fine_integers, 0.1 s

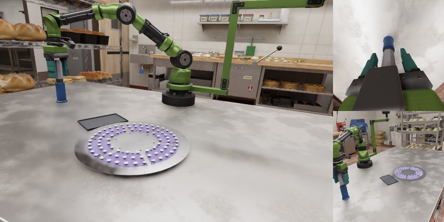R 298 -472 127, 0 0 -100, -97 -25 0, 66. Camera 933 319 263, -88 -36 -30, -39 92 5
29841,-47238,12667,-24791,19272,-3,6643

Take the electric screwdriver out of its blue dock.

29835,-47231,12666,-24799,19264,-3,2643
